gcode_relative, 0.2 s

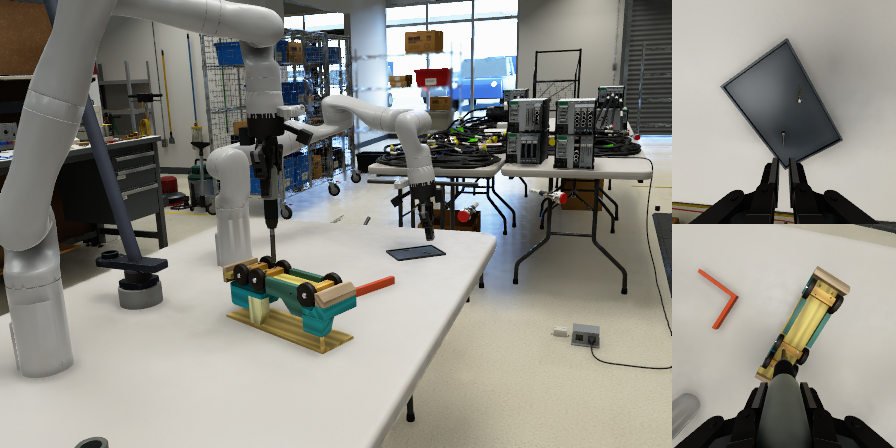R 368 12 298, -1 0 -100, 17 -99 0, 35. L 562 568 70, 14 2 -99, -13 99 0, 10. Camera 990 -1062 509, -39 89 -24, 92 39 -4

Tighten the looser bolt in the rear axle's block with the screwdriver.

T1 G91 G1 X-0.2 Y0.0 Z1.3 A0.0 B0.0 C0.0 S25.4
